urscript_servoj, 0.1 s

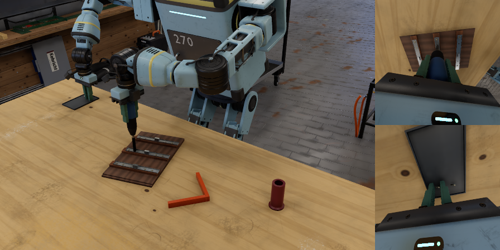R joints 15 97 -50 109 -103 38 21, 241 -543 17, 0 0 -100, 1 -100 0, 15. L joints 93 9 -86 90 76 -91 -10, 442 -25 166, 0 -1 -100, -100 0 0, 35. Torso joints 472. Base. Camera 1262 930 836, -66 -56 -50, -63 78 -3
servoj([0.2681, 1.6952, -0.8743, 1.9023, -1.7974, 0.6690, 0.3751]) # right
rq_move(221) # right
servoj([1.6305, 0.1584, -1.5007, 1.5769, 1.3239, -1.5929, -0.1658]) # left
rq_move(173) # left
set_torso([0.472])
set_base([0.000, 0.000, 0.0000])

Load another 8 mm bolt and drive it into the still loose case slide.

servoj([1.6316, 0.1583, -1.4999, 1.5778, 1.3248, -1.5944, -0.1651]) # left
rq_move(254) # left
